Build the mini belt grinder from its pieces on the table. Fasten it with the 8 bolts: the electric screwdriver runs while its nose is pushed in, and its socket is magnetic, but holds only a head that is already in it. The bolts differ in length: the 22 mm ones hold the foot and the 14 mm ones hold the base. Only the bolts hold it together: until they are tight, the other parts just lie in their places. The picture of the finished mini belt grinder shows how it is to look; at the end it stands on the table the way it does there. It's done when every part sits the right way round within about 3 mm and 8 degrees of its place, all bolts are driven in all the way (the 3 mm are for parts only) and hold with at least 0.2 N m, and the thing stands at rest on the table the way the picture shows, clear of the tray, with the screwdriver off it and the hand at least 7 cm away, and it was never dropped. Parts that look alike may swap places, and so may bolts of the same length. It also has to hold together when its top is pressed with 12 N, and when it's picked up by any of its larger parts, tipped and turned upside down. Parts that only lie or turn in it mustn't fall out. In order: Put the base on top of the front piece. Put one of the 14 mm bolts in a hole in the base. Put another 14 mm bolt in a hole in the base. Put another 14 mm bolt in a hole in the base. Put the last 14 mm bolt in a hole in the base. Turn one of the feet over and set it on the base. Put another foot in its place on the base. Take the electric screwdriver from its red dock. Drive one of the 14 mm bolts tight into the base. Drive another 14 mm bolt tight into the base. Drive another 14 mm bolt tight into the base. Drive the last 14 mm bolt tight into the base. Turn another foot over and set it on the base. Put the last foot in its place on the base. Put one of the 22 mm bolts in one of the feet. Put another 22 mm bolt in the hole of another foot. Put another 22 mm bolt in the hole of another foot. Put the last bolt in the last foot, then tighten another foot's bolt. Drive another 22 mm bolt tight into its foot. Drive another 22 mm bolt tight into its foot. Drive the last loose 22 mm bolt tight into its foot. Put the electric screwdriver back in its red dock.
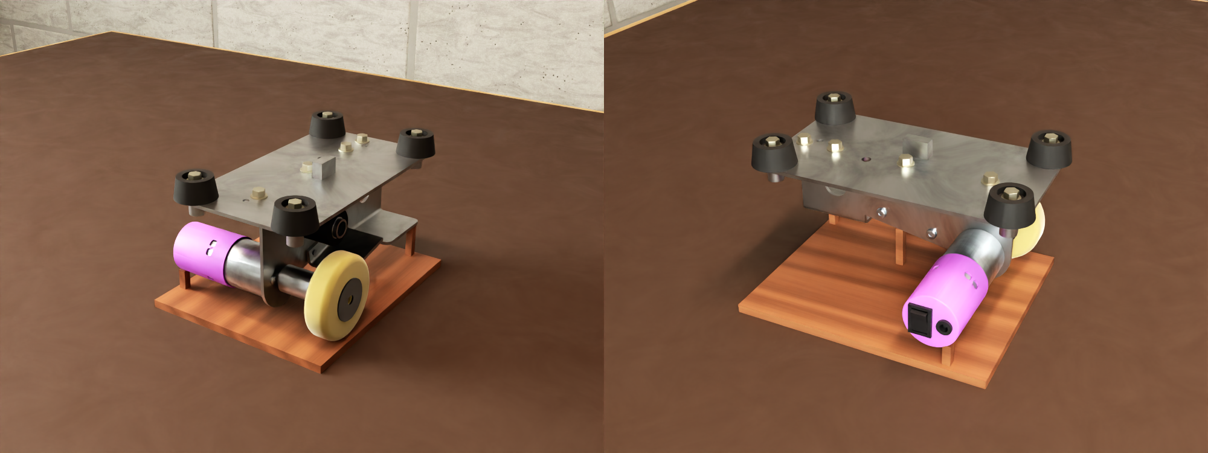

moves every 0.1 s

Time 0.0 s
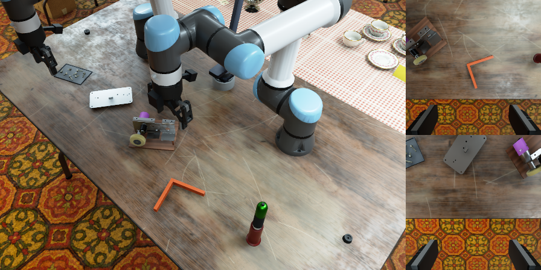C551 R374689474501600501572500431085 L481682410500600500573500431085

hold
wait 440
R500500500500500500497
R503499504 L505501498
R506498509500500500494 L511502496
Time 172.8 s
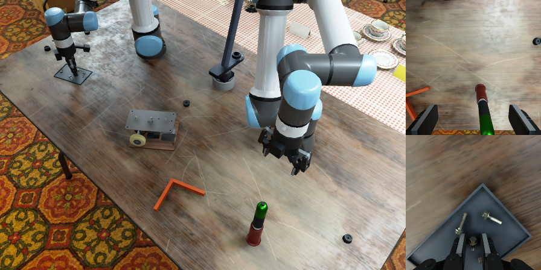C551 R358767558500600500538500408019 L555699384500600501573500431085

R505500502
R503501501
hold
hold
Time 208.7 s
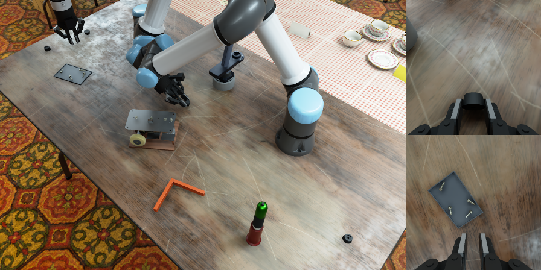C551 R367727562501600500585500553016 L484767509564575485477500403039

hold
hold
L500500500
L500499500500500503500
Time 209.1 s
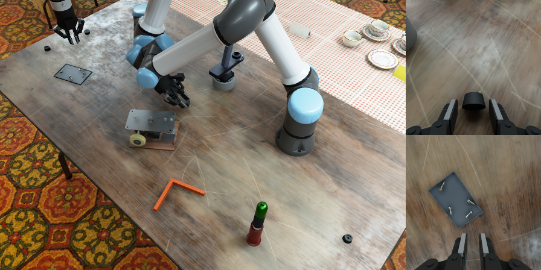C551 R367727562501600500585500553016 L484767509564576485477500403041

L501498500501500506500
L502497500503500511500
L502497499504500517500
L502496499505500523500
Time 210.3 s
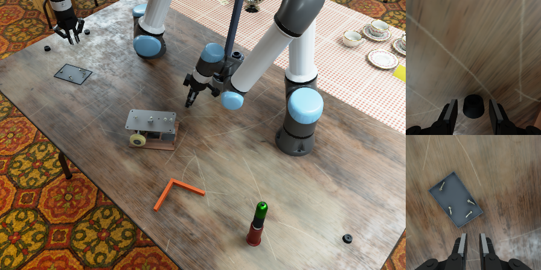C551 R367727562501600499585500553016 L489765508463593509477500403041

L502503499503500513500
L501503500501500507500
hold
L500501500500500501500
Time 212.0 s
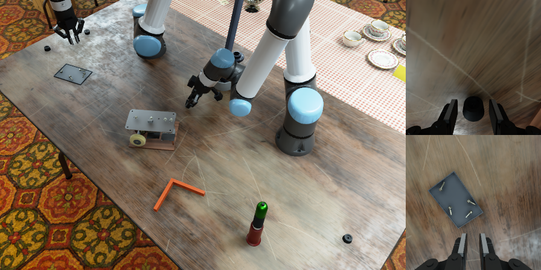C551 R367727562501600500585500553016 L489766508455589511477500403041

hold
L500502500
hold
hold
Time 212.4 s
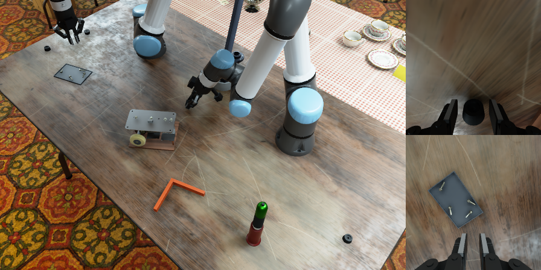C551 R367727562501600500585500553016 L489767508455589511477500403041

hold
L500500500500500500460
hold
hold
hold
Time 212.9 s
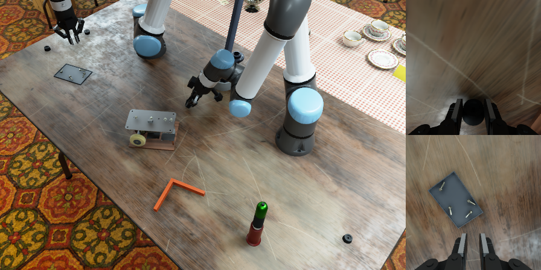C551 R367727562501600500585500553016 L489767508455589511477500403028

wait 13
L500497500
L500491500
L500484499499500498500
L498474497498501494500
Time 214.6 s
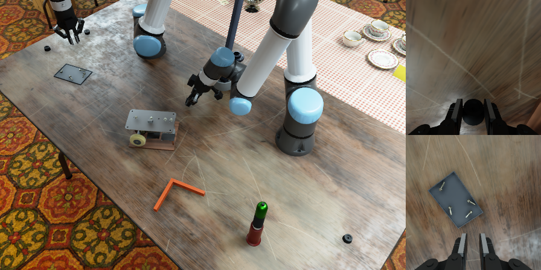C551 R367727562501600500585500553016 L489763508455589510477500403028

L497469495494501488500
L496470492490502479500
L495471489487503473500
L495473488486503470500
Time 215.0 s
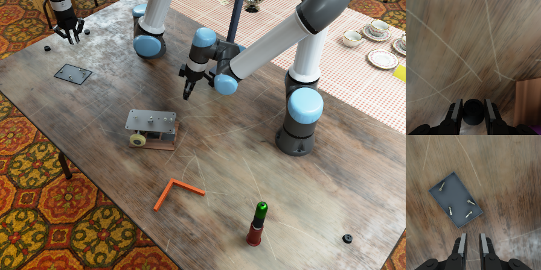C551 R367727562501600500585500553016 L487751504481598499473494404028

L494475486486503469500
L493479484487503469500
L491481483487503469500
L490484481487503468500
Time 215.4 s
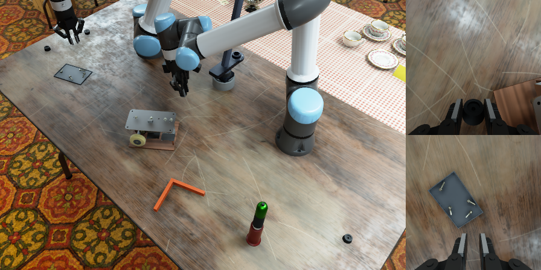C551 R367727562500600500585500553016 L484740498525595479464489407028

L490487479488503468500
L489490478488502467500
L488492477489502467500
L488495477489502467500
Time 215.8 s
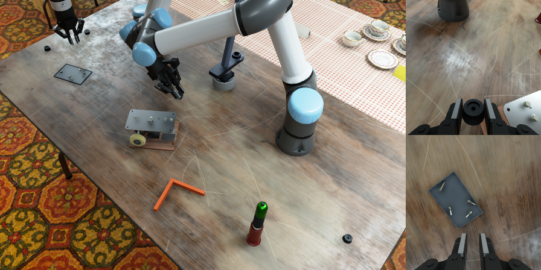C551 R367727562500600500585500553016 L480734488562569463456493411028

L488499475489501469500
L488505472490501472500
L489510473493501478500
L492516481496500487500
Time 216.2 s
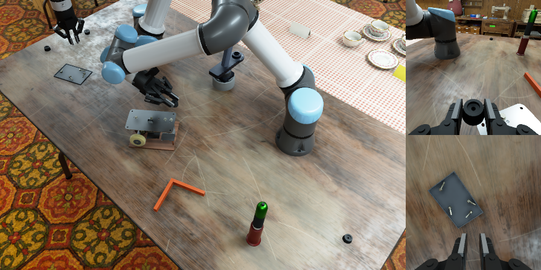C551 R367727562500600500585500553016 L475735477582535455453499412028

L496518490
L499516496
L500511500
L500505501500501500500
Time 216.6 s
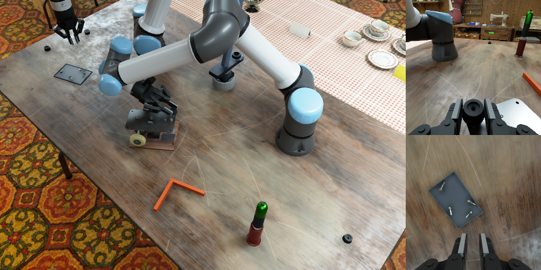C551 R367727562501600500585500553016 L474741475584531455453499412028

hold
hold
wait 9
L500501500
L499503500
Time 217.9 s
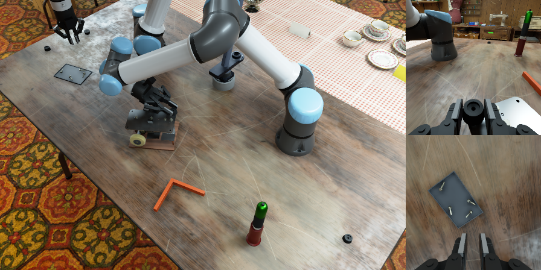C551 R367727562501600500585500553016 L474741475584531455452499412028

L499504500
L500504499
L500503499
L500502500
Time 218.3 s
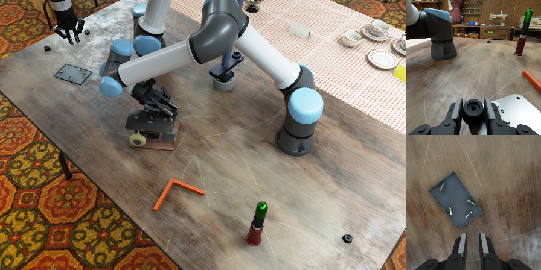C551 R367727562501600500585500553016 L473743475584531455452499412028

hold
hold
hold
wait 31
L500500500500500500515
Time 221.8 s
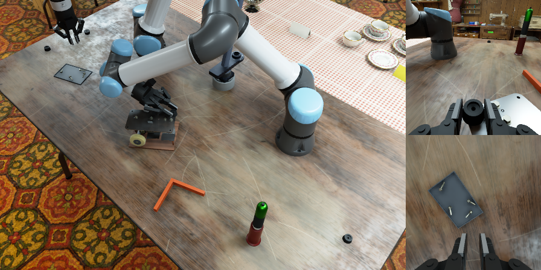C551 R367727562501600500585500553016 L473743475584531455452499412028

L500500500500500500509
hold
hold
L500499500
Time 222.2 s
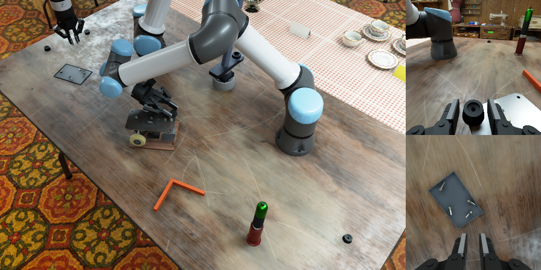C551 R367727562501600500585500553016 L473743475584531455452499412037

L500494500
L501488499
L505483496
L511480491
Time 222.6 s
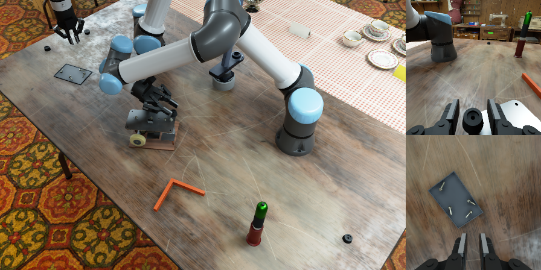C551 R367727562501600500585500553016 L474739474584531455452499412037

L522481483501500501500
L531485475501500502500
L537490470502500504500
L540493469503500506500
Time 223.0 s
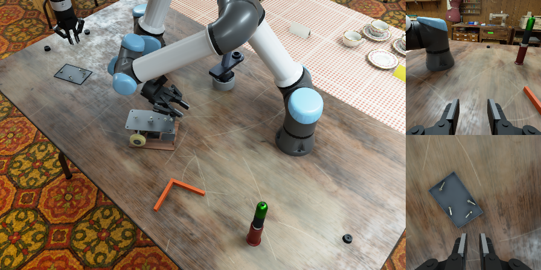C551 R367727562501600499585500553016 L487732464583534455453500412037

L541494468504500508500
L540495468504500509500
L540496468505500510500
L541498467506501511500
